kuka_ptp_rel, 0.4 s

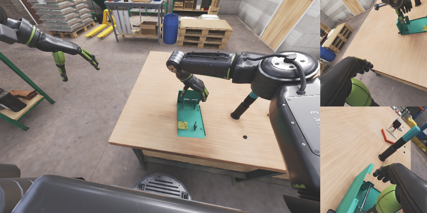R joints 100 5 -111 70 86 -106 145, 535 -91 864, 0 0 -100, 9 -100 0, 90, tips 15 -6 125, 21 100 125, 4 99 125, -12 100 122, -27 99 105. L joints 99 81 -71 102 108 -81 -16, 424 372 1033, 0 -1 -100, -77 64 -1, 96, tips 15 12 123, 21 -106 124, 4 -106 125, -13 -107 122, -28 -101 104. Torso joints 320. Base. Head 9 50. Camera 98 14 1283, 63 9 -77, 15 -99 0

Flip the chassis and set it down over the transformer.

R: PTP_REL {A1 -3.84, A2 -0.64, A3 -1.02, A4 -1.19, A5 -2.24, A6 2.23, A7 1.29}
R: GRIP(90.1)
L: PTP_REL {A1 -0.01, A2 0.06, A3 -0.01, A4 0.04, A5 0.02, A6 0.03, A7 -0.02}
